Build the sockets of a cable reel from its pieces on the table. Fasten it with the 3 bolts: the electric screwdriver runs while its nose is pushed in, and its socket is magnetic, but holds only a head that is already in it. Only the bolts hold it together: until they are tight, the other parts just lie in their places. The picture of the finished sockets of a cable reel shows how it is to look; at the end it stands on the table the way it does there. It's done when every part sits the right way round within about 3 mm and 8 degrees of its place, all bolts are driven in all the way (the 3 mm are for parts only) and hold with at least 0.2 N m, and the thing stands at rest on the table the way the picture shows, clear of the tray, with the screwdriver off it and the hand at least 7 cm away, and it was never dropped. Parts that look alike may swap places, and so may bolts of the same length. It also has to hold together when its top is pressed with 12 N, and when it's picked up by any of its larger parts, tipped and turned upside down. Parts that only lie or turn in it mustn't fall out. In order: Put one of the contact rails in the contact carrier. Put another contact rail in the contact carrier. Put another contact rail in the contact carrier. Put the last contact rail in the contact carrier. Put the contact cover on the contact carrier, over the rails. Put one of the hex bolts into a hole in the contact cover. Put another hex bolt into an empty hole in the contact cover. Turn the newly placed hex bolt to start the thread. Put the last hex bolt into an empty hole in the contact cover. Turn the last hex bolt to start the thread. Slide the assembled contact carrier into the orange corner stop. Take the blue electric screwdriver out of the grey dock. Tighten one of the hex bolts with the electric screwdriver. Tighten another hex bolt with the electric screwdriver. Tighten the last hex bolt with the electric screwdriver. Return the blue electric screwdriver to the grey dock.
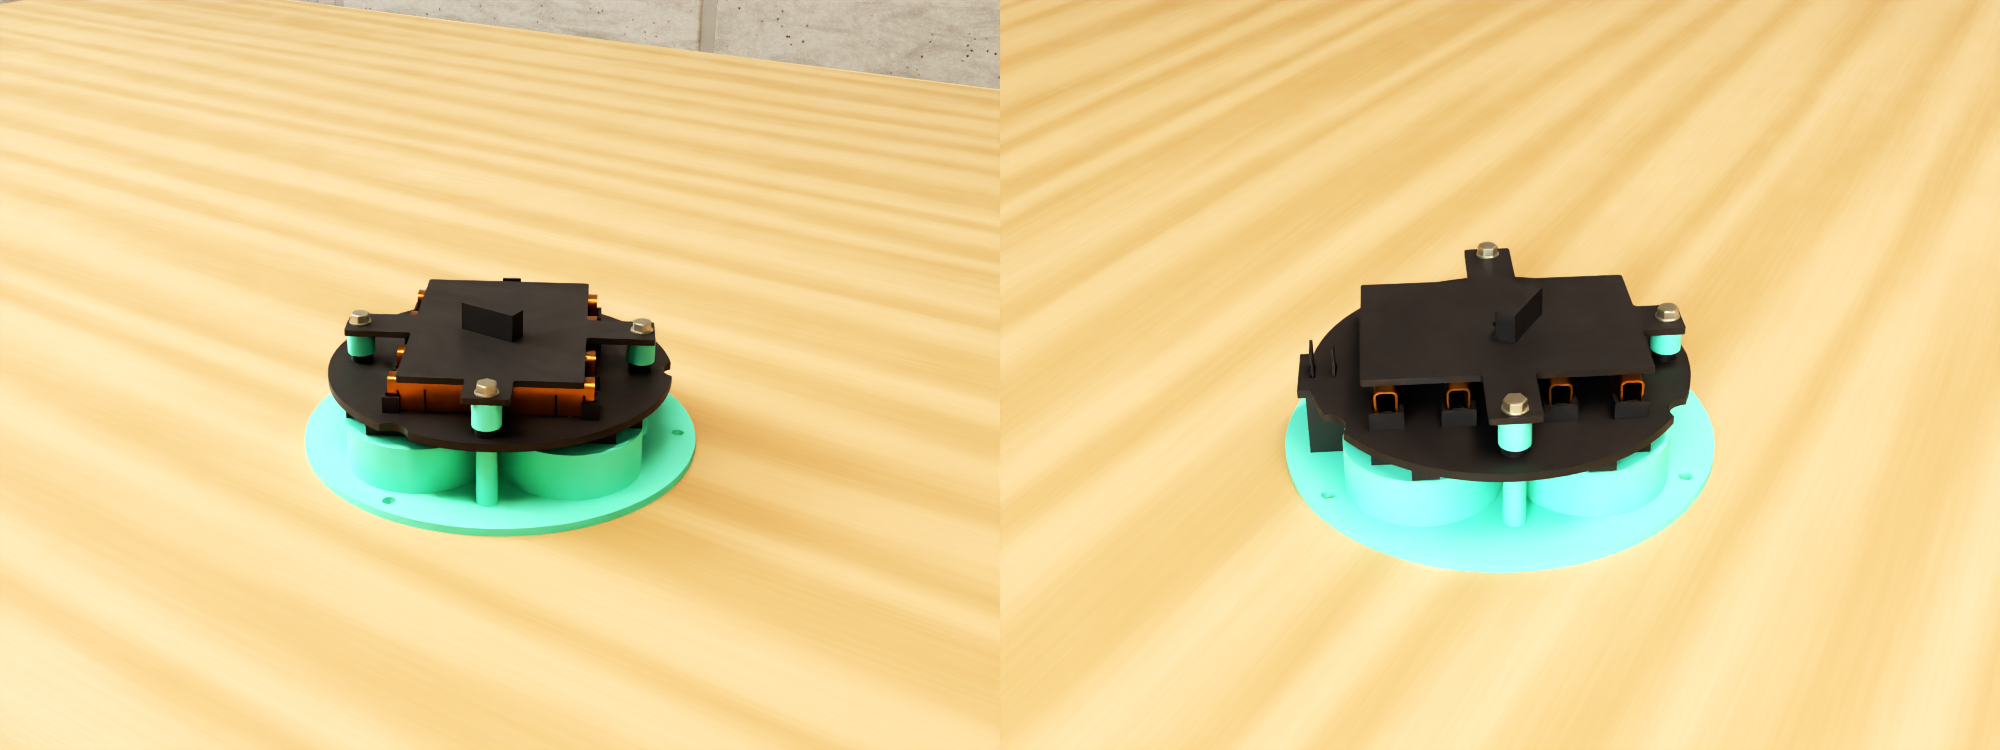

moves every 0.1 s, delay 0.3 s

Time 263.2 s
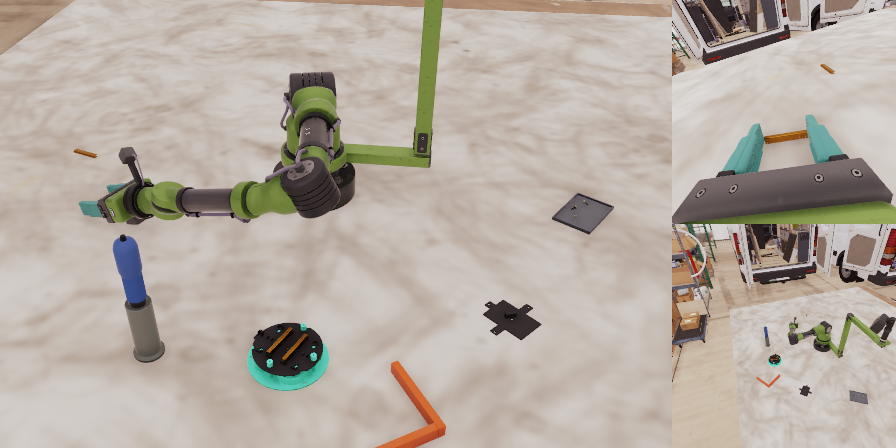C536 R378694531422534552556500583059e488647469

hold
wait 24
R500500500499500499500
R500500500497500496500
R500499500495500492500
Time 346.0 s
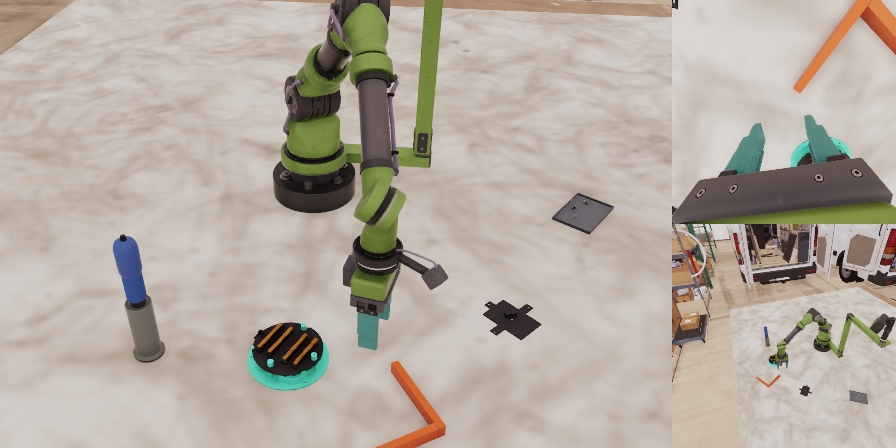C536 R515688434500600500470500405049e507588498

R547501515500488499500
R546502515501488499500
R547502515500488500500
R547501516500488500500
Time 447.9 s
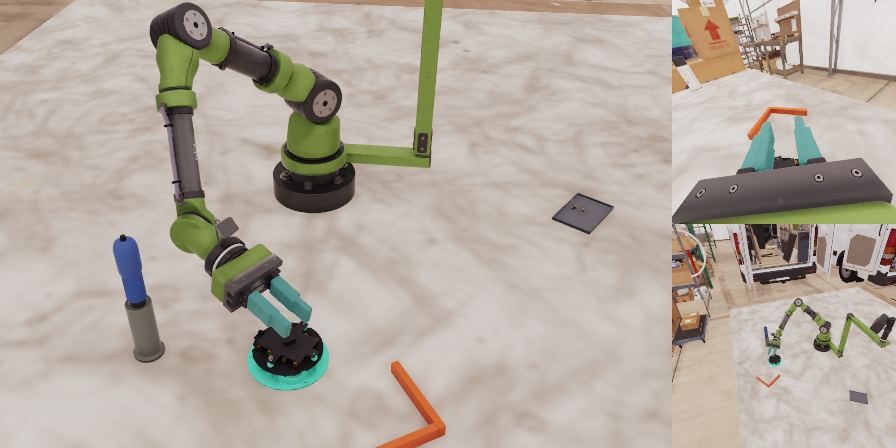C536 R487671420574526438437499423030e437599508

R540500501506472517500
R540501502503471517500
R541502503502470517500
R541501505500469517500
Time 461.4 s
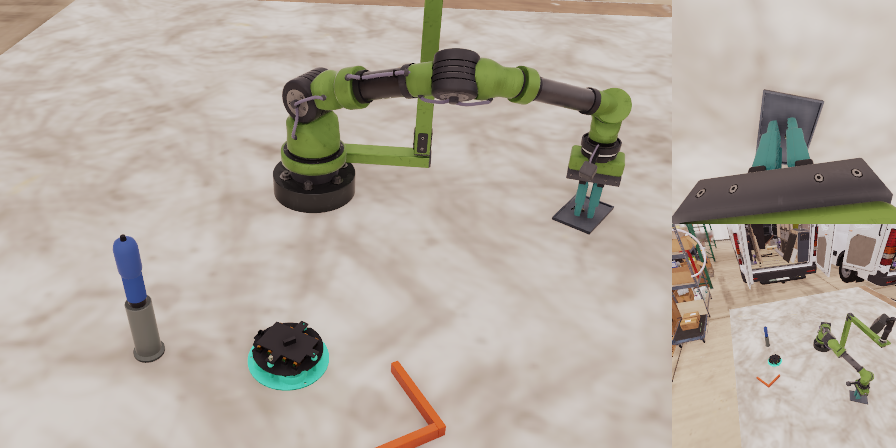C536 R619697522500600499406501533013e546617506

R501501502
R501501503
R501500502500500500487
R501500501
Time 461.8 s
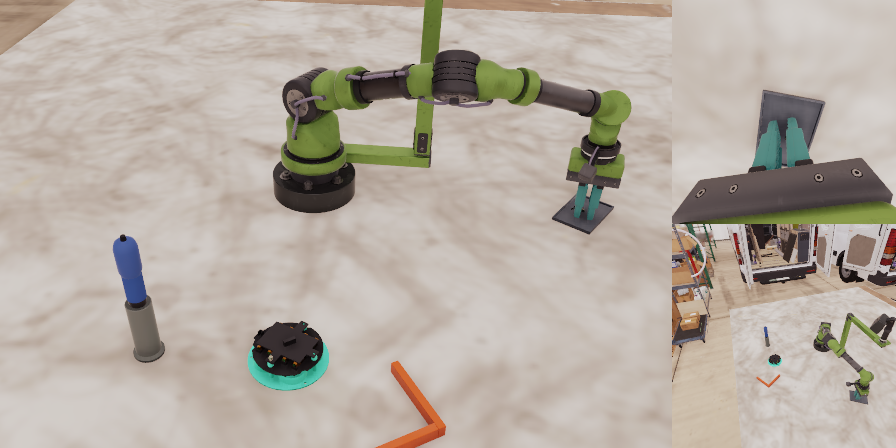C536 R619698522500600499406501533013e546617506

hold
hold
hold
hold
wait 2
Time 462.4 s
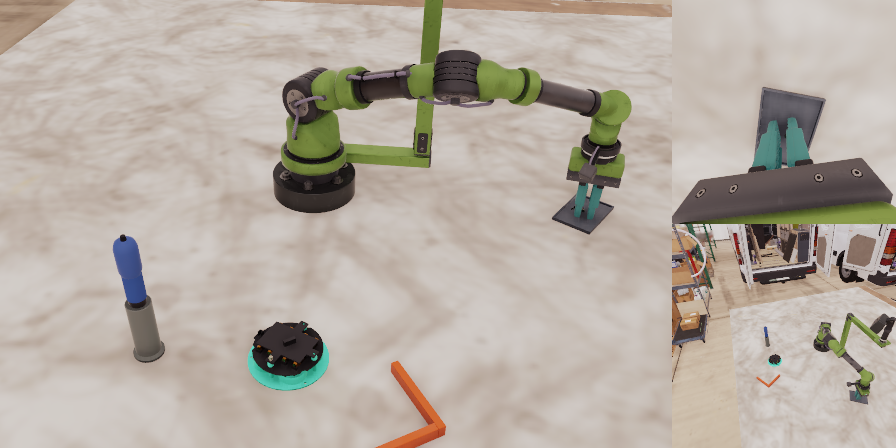C536 R620698523500600499406501533013e547618506

hold
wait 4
Re503478522
hold
hold
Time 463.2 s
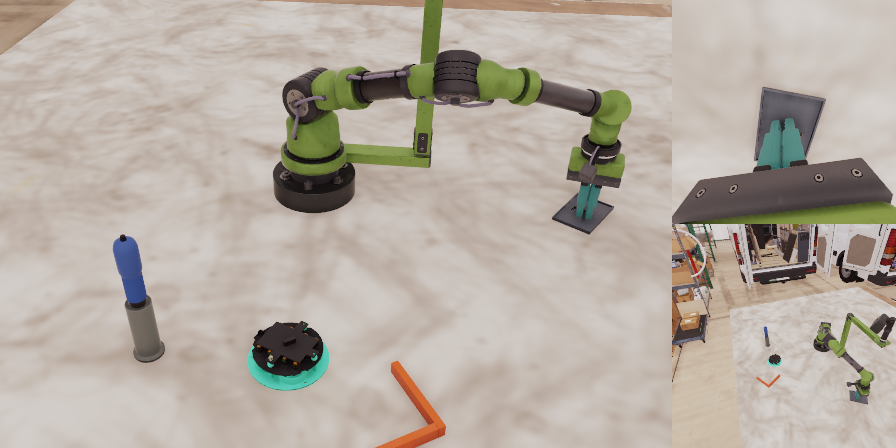C536 R620698523500600499406501533006e547618506

hold
hold
hold
hold
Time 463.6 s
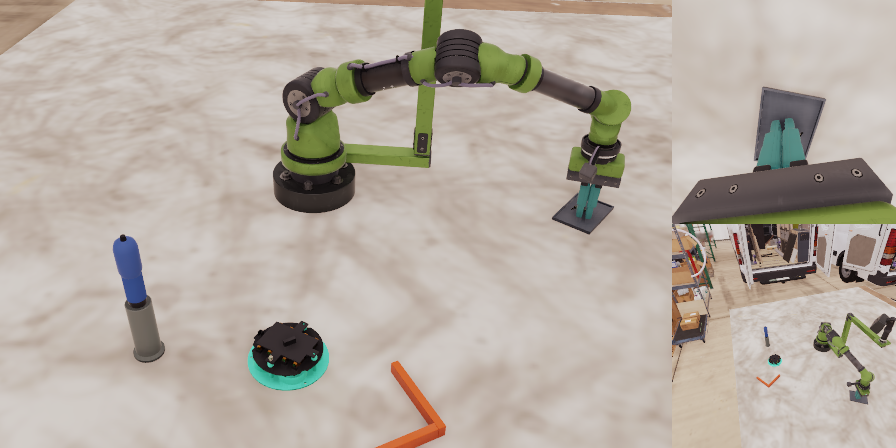C536 R620698523500600499406501533006e548612512

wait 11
R500497500
R500491500e497499496
R496486497499501500500e494497492
R487485491497502501500
R476486485494502503500
R466490479491503504500e481477494
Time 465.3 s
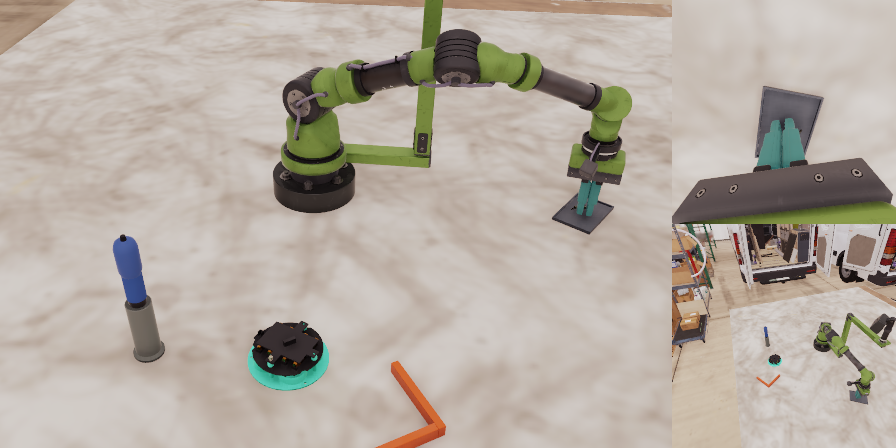C536 R620696523500600499406501533006e547612511

R460494475489505505500
R458496473489505505500
R457496473489505506500
R457496473489505506500
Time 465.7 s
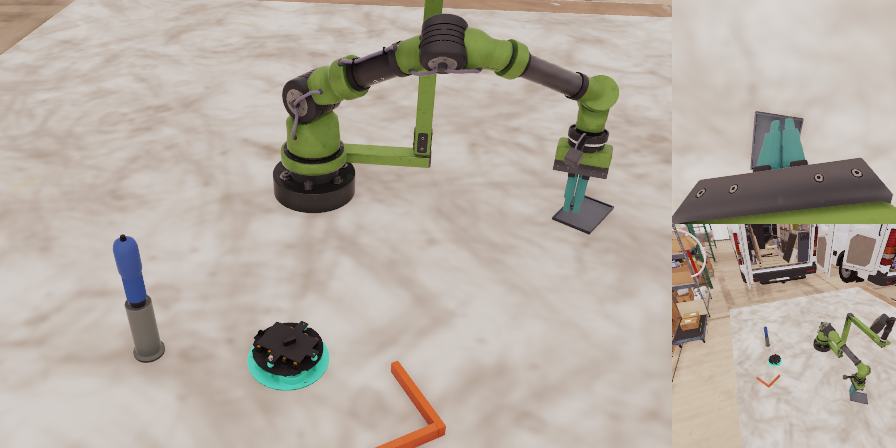C536 R608690515496599489407501537006e541605508

R457496473489505506500
R456496472489505506500
R456496472489505506500
R457496473489505507500e485488502
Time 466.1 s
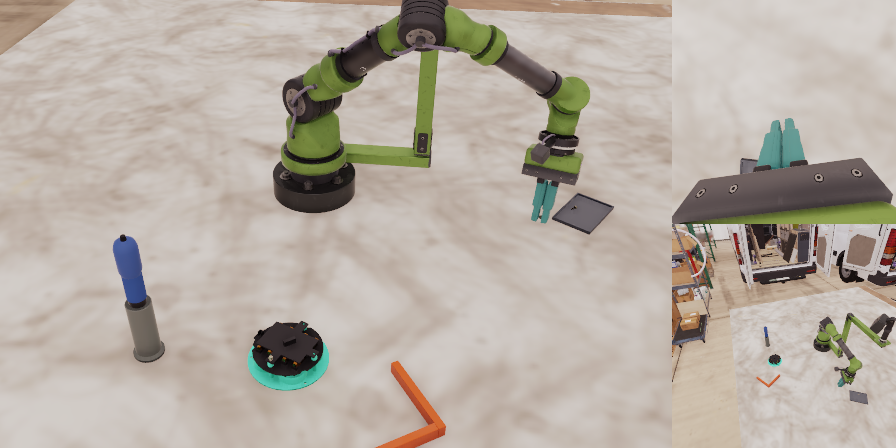C536 R590689504488596474410501544006e532595508

R457496472489505507500
R457496473489505507500
R457496472489505507500
R457496473490505507500
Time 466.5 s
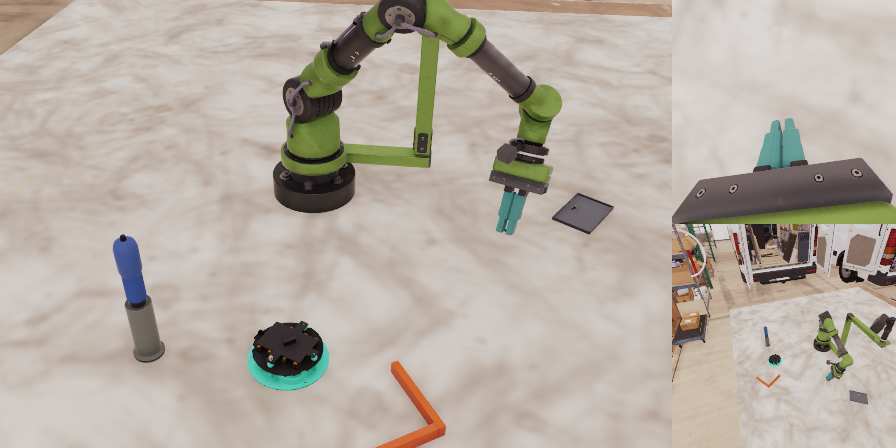C536 R571687492477589460413500550006e524588510

R457495473490505507500
R458496473490505507500
R458496473490505508500
R457495473490505508500
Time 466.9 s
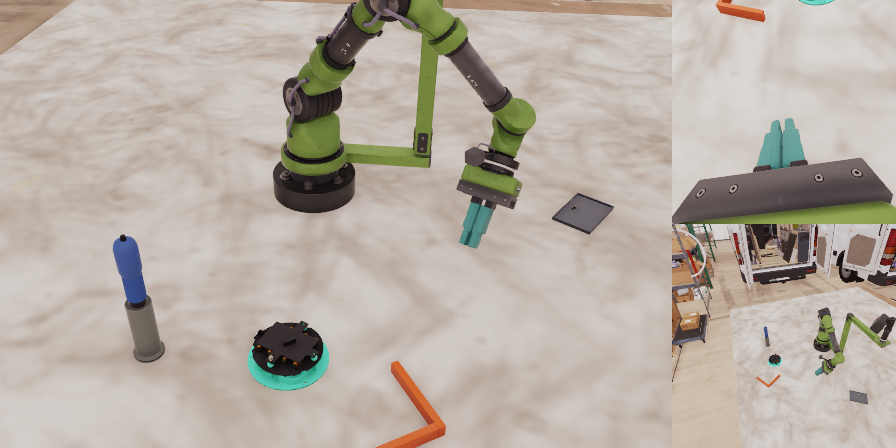C536 R553685480466579449417500556006e519584511

R457495473490505508500
R458496473490505508500
R458496474491505508500
R458496473491505508500
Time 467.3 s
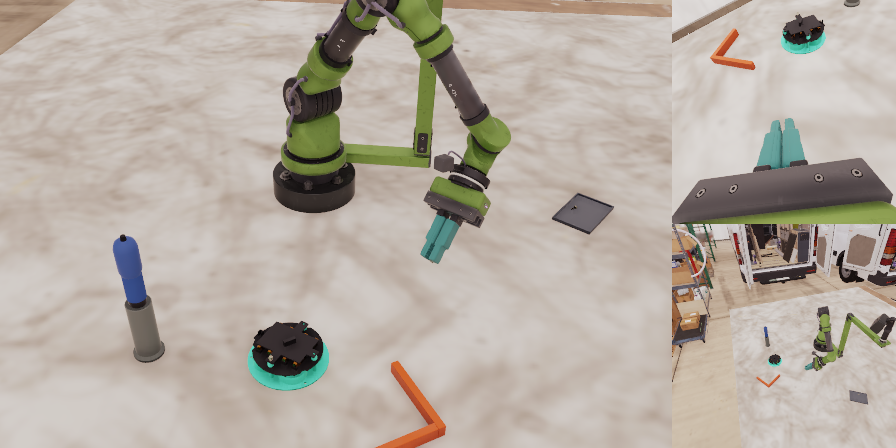C536 R534683469453566441422500562006e516582512

R457496473491505509500e497507487
R457496473491505509500
R457496473491505509500
R457495473491505509500
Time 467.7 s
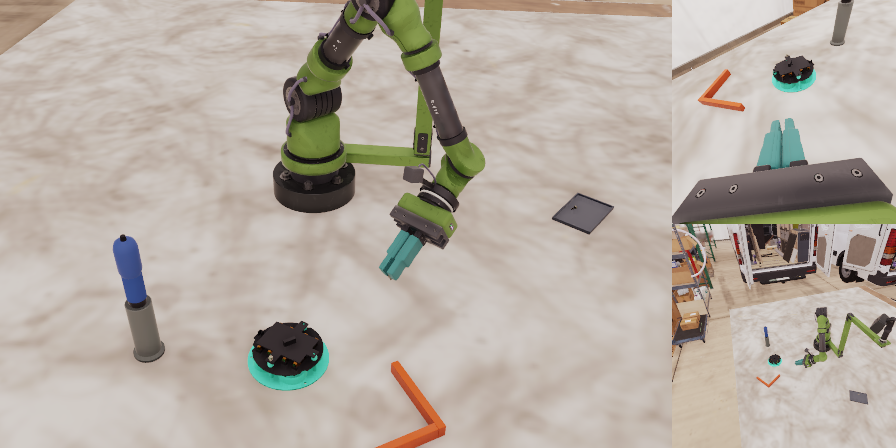C536 R516682457442552437427500568006e515583509

R458495474491504508500
R462496476492504508500
R468498480494503507500
R477503485496502505500
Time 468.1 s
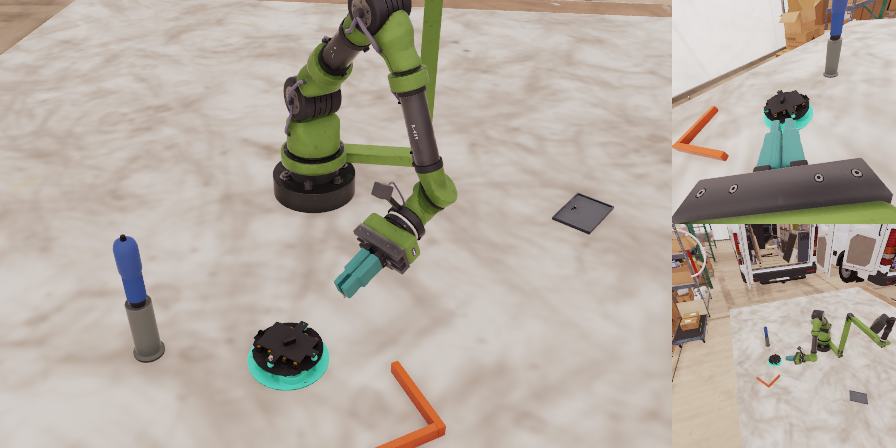C536 R498680445431535436432500573006e514587503

R486507491497501503500
R494508496
R499507499
R501506501
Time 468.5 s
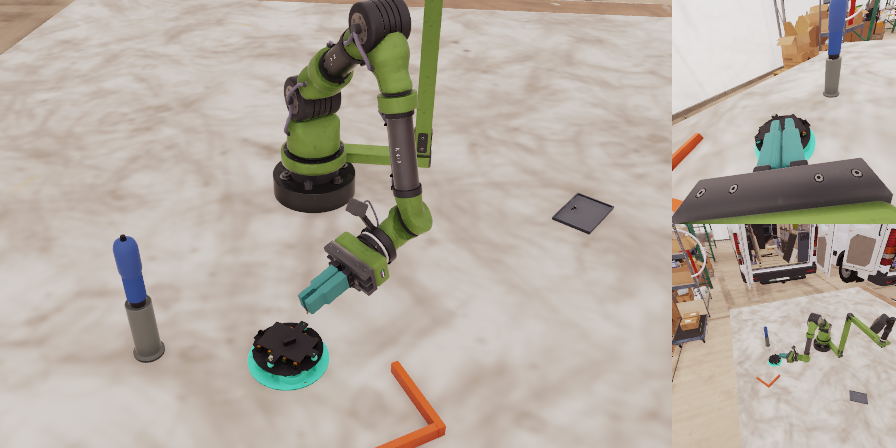C536 R485680438426524437435500576006e514592497

R501504501
hold
hold
hold
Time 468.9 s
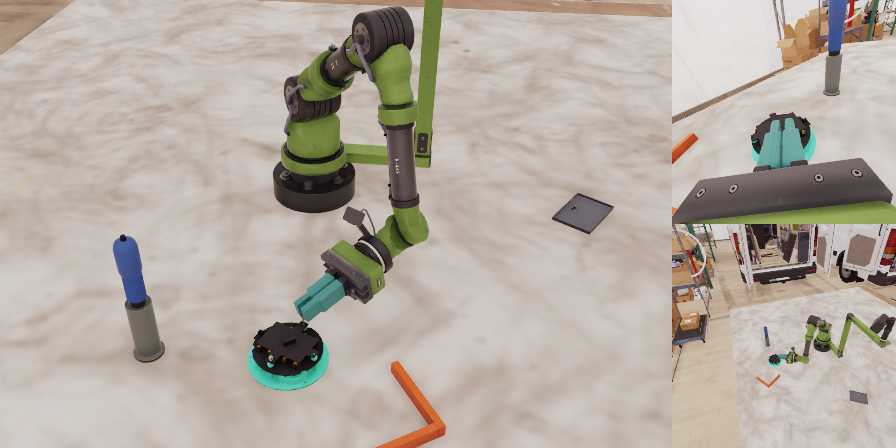C536 R485683437426523437435500576006e515596494

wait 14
R499500500501501500500
R499501501502501499500
hold
R500501500
R500502500
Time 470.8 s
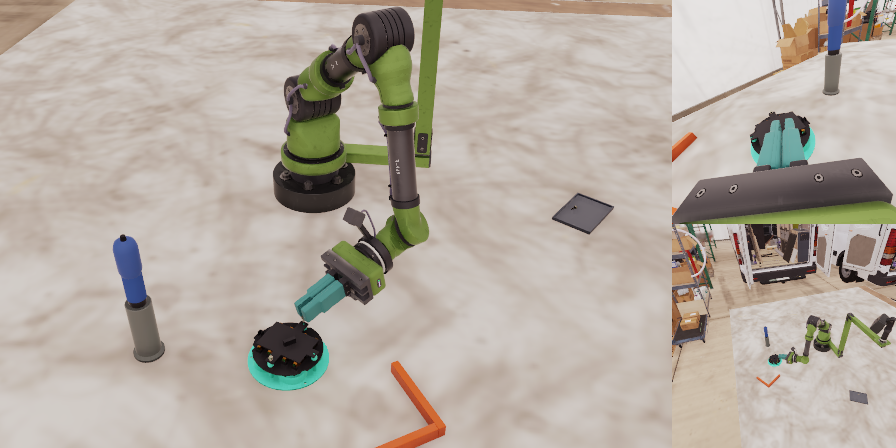C536 R484683437425523438436499577006e515596494

hold
R500501500
hold
R500501500
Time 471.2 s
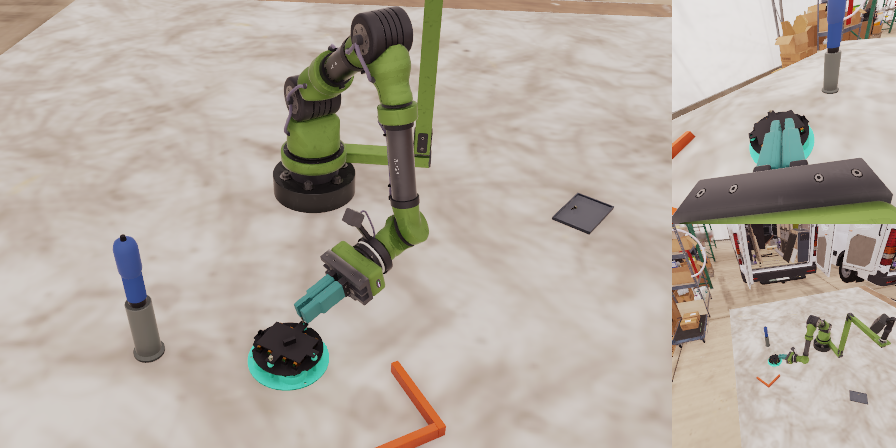C536 R484684438426524438436499577006e515596494

hold
hold
hold
hold
R500501500
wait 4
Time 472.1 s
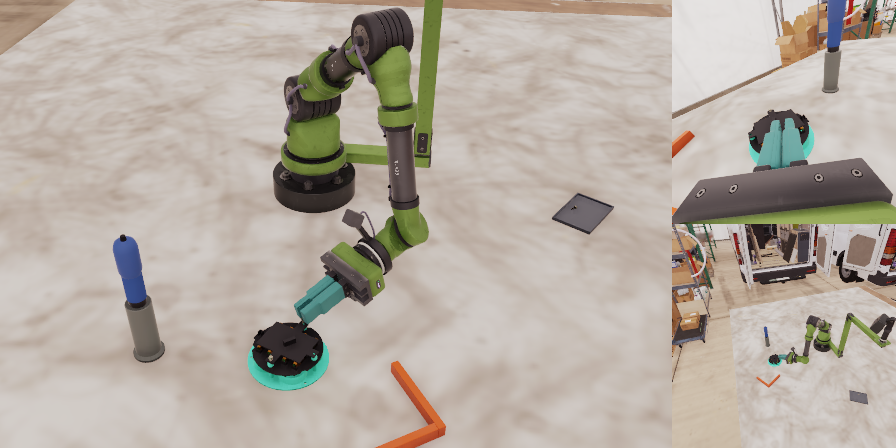C536 R484684438426524438436499577006e515596494

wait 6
Re526502515
hold
R501500500
hold
hold
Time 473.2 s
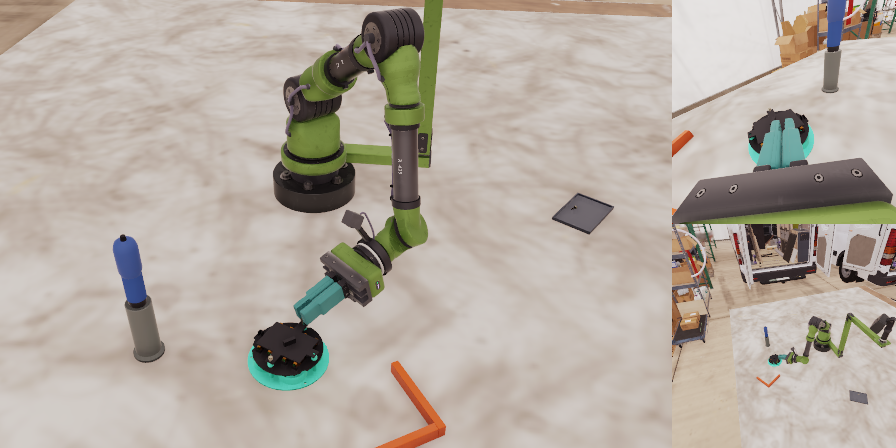C536 R484684438426524438435499576006e519596496

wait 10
R500499500
R500497500
R500497500
R500498500500500499500
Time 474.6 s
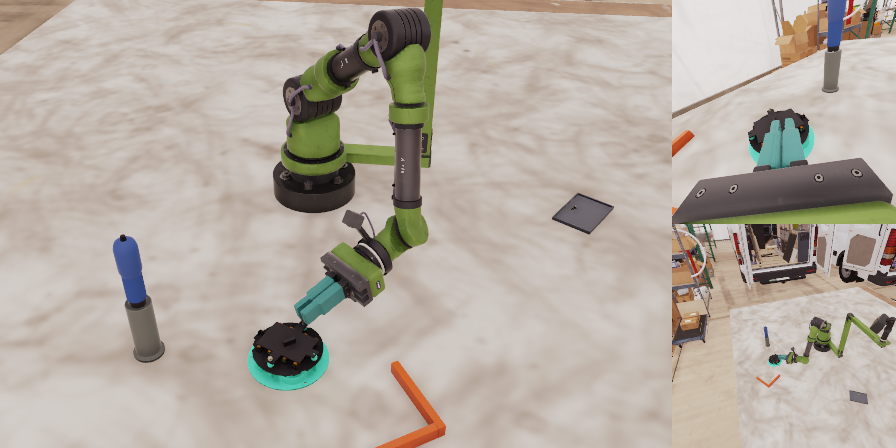C536 R484684438426524438436499577006e522597497

R500500500500500498500
hold
R500500500
hold
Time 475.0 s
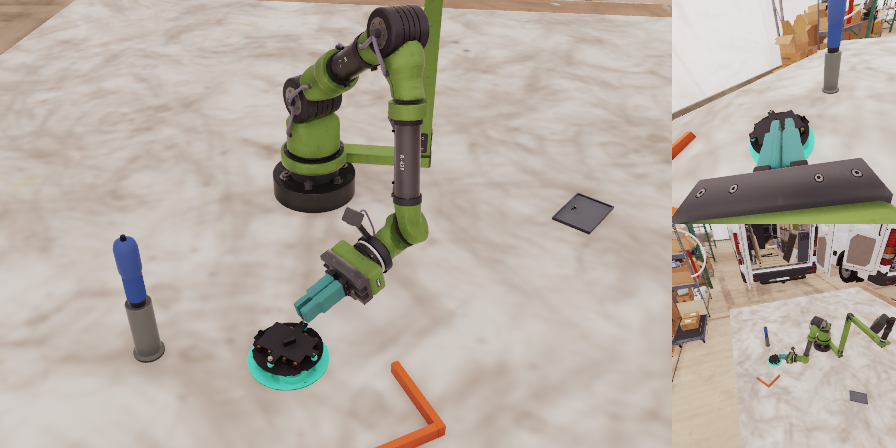C536 R484683438426525438436500577006e521596498

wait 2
R500501500
R500502500
R500502500
R500502500
R500502500
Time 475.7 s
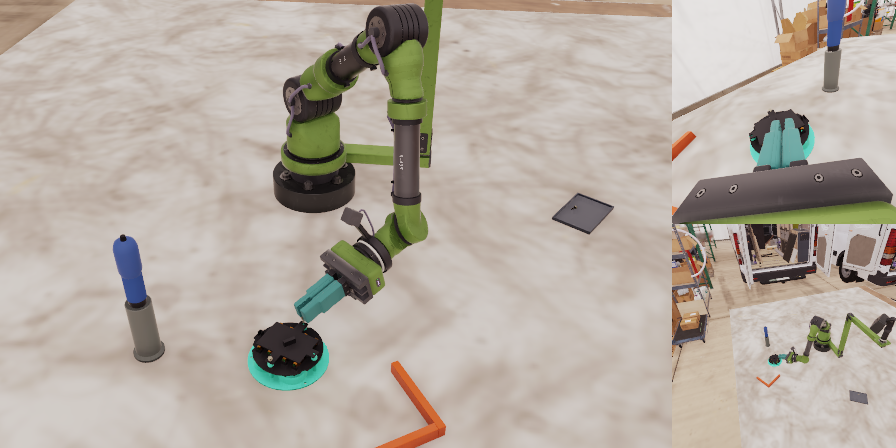C536 R484684438426526438436500577006e521595498

R500503500
hold
R500502500
R500502500
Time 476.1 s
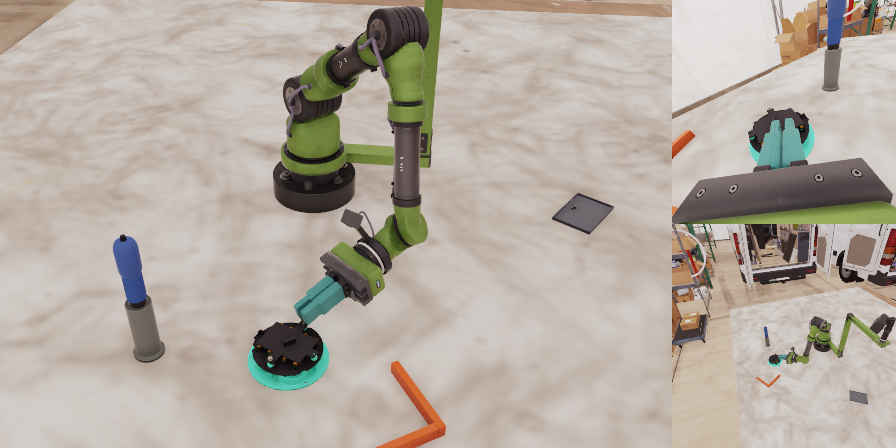C536 R484685438426526438436500577006e521596498

R500502500
R500502500
hold
R500502500
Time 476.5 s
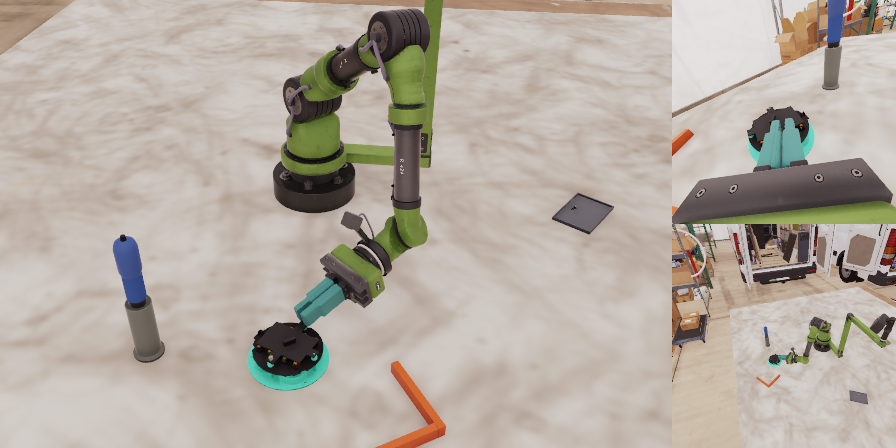C536 R484686438426526438436500577006e521597497

hold
hold
hold
hold
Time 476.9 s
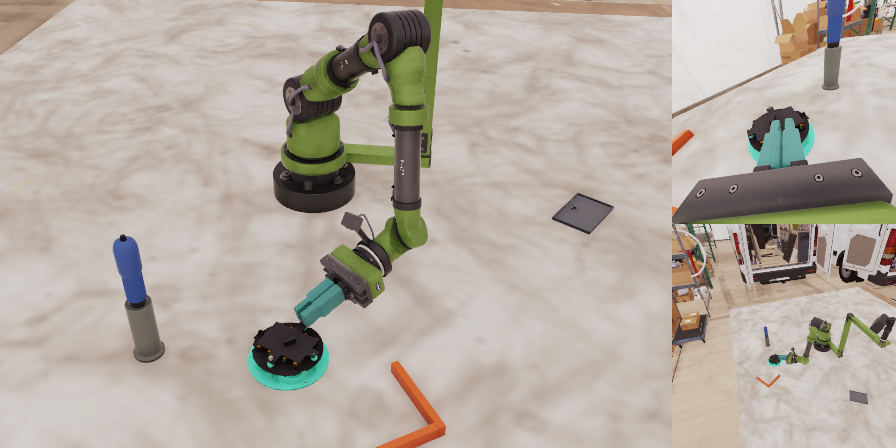C536 R484686438426525438436500577006e522597497

hold
Re516503510
hold
hold
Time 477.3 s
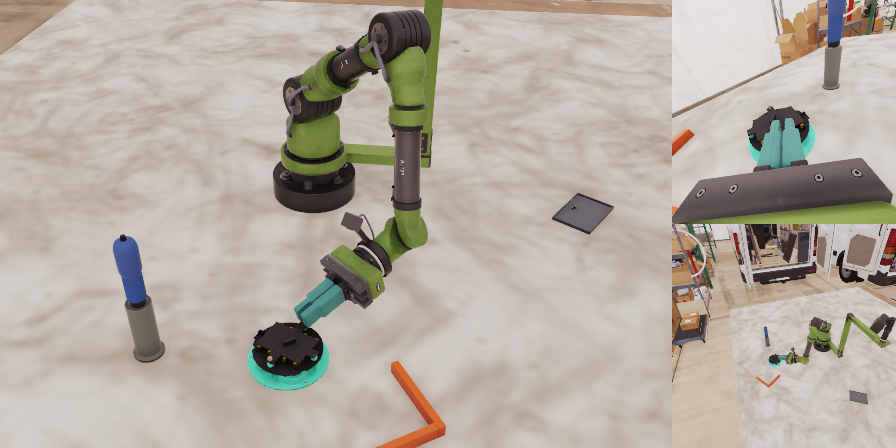C536 R484686438426525438436501577006e522597497

hold
hold
hold
hold
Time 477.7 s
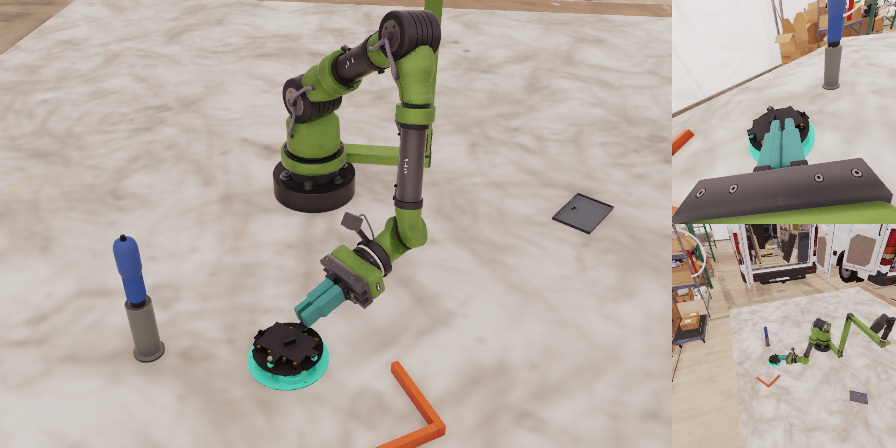C536 R484686438426525438436501577006e526598499

hold
hold
hold
hold
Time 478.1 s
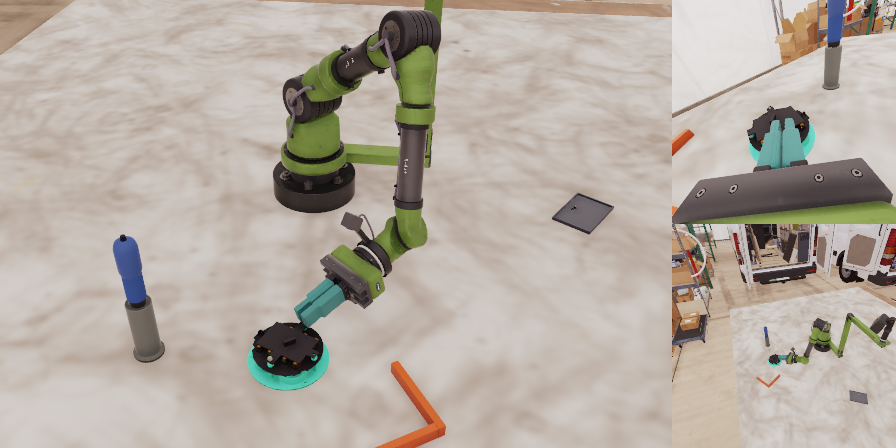C536 R484686438426525438436501577006e526598499

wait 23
R500502500501500500514
R500502500501500500510
hold
hold
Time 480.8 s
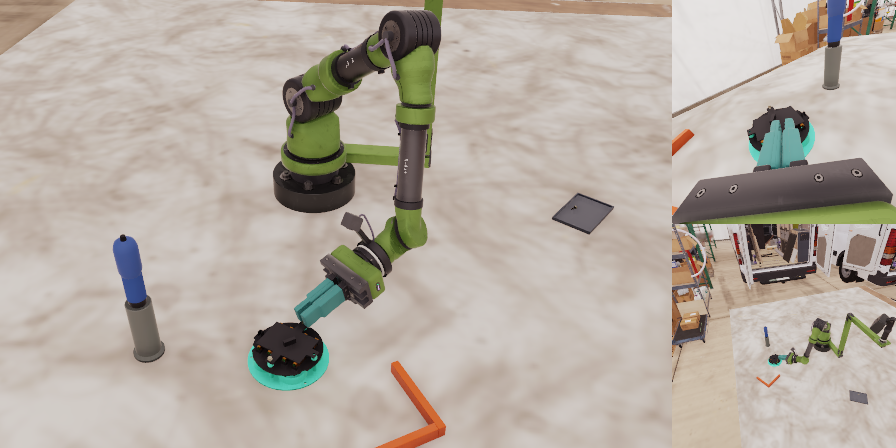C536 R484686438426525438436501577006e526598499

R500500500
hold
hold
hold
